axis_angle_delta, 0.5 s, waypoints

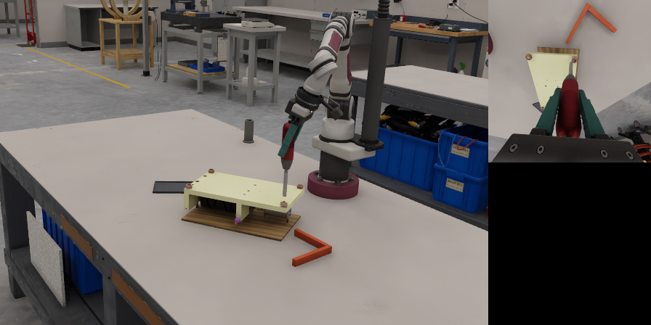R 370 179 249, 17 -30 -94, 87 50 0, 33. Camera 1306 1280 699, -56 -77 -32, -81 58 4

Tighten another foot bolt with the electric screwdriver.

position: 0.5 0.7 -0.8; rotation: 0.93 0.23 0.30 0.1; gripper: 0.0
